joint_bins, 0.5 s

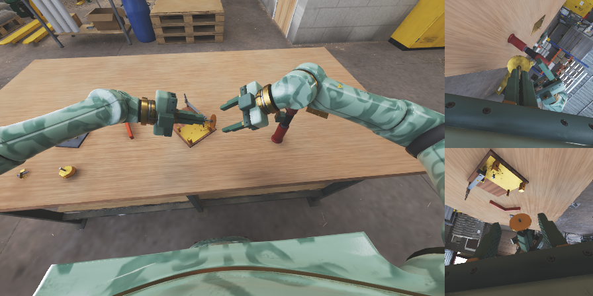R joints 75 47 -69 120 -117 58 133, 488 -45 182, 24 73 -64, -94 1 -35, 62. L joints 76 50 -77 113 119 -37 76, 489 36 184, 13 -90 -42, 37 -35 86, 3. Torso joints 251. Base. Camera 173 -6 511, 54 -5 -84, -9 -100 0

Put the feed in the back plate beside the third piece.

174 160 124 125 154 206 113 143 152 110 125 105 115 63 70 0 128 128 128 128
